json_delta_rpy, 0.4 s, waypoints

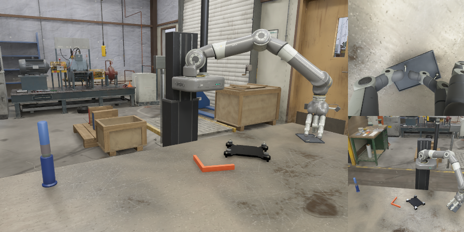R 608 413 37, 0 1 -100, 42 -91 -1, 8, tips 0 -17 158, 30 121 160, 0 15 160, -30 125 156. Base. Camera 1328 -952 426, -83 52 -22, 53 85 0

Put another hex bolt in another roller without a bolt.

{"arm": {"position": {"x": 3.8, "y": 2.7, "z": -28.4}, "rotation": {"roll": 0.2, "pitch": 0.2, "yaw": -1.5}, "thumb": {"thumb_x": 0.0, "thumb_y": -0.3, "thumb_z": 0.0}, "index": {"index_x": 0.0, "index_y": 4.3, "index_z": -4.2}, "middle": {"middle_x": 0.0, "middle_y": -0.2, "middle_z": 0.1}, "ring": {"ring_x": 0.0, "ring_y": 0.0, "ring_z": -0.1}}}
